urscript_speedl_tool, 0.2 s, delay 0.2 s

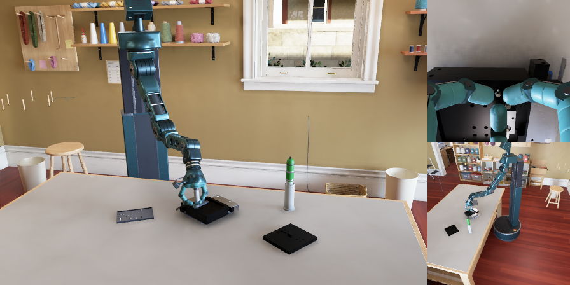R -96 739 1467, -2 100 -2, -23 1 97, 13, tips 0 -15 136, 13 7 136, -13 7 137. Base. Camera 1548, -1 30 95, 100 3 0

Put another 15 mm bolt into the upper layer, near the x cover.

speedl(in_tool([0.000, -0.001, -0.012, 0.00, 0.00, 0.00]), a=5)
rq_move(221)
set_thumb([0.000, 0.000, 0.000])
set_index([0.000, 0.000, 0.000])
set_middle([0.000, 0.000, 0.000])
set_base([0.000, 0.000, 0.00])
